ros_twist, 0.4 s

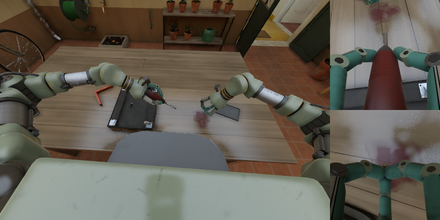R 459 -207 808, 0 37 -93, -52 -79 -32, 0, tips 0 -8 131, 7 4 131, -7 4 130. L 427 56 929, 0 -79 -61, -94 -20 27, 25, tips 0 22 145, 15 -12 144, -18 -7 144. Base. Camera 95 5 1365, 53 4 -85, 7 -100 0

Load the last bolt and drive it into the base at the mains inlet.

right_twist: {linear: {x: -0.030, y: 0.102, z: 0.015}, angular: {x: 0.26, y: -0.57, z: 1.15}}
right_gripper: {position: 0.000}
right_thumb: {thumb_x: 0.000, thumb_y: 0.000, thumb_z: 0.000}
right_index: {index_x: 0.000, index_y: 0.000, index_z: 0.000}
right_middle: {middle_x: 0.000, middle_y: 0.000, middle_z: 0.000}
left_twist: {linear: {x: 0.000, y: -0.033, z: -0.024}, angular: {x: -0.04, y: -0.02, z: -0.02}}
left_gripper: {position: 0.010}
left_thumb: {thumb_x: 0.000, thumb_y: -0.002, thumb_z: 0.002}
left_index: {index_x: 0.000, index_y: 0.000, index_z: 0.000}
left_middle: {middle_x: 0.000, middle_y: 0.000, middle_z: 0.000}
cmd_vel: {linear: {x: 0.000, y: 0.000}, angular: {z: 0.000}}
